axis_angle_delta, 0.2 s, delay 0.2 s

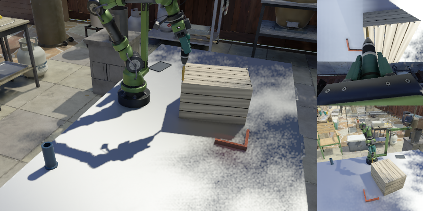R 276 -59 344, 39 12 -91, -29 96 0, 39. Camera 542 -1176 745, -28 81 -51, 94 34 3

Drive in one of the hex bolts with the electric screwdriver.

position: 0.0 0.0 -0.6; rotation: -0.83 0.55 0.01 0.4; gripper: 0.0
